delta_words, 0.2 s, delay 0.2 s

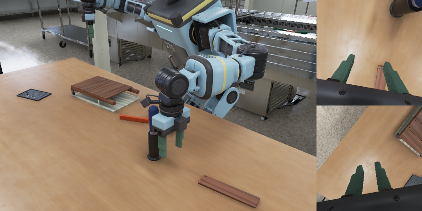R -376 364 1641, 0 100 0, 18 0 -98, 24. L 36 493 713, 1 100 0, 70 0 72, 60. Base. Camera 619, 0 44 90, 100 0 0

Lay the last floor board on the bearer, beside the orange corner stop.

R right 0 L right 0 tipaway 0 B500500507
